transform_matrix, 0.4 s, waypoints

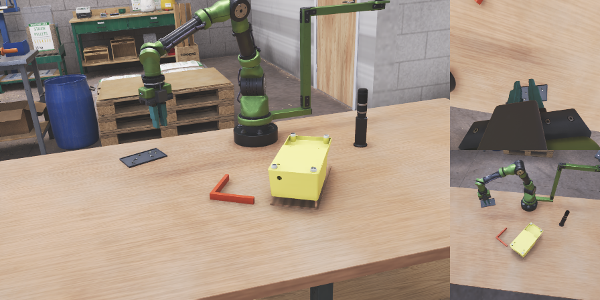R 161 -361 170, 0 0 -100, 43 -90 -1, 17. Camera 1510 -410 604, -91 17 -38, 21 97 -7
matrix: 0.903 0.430 -0.002 0.161 0.430 -0.903 0.005 -0.361 0.000 -0.005 -1.000 0.170; gripper: 0.017

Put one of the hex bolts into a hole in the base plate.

matrix: 0.837 0.548 -0.008 0.052 0.548 -0.837 0.001 -0.428 -0.006 -0.005 -1.000 0.166; gripper: 0.014
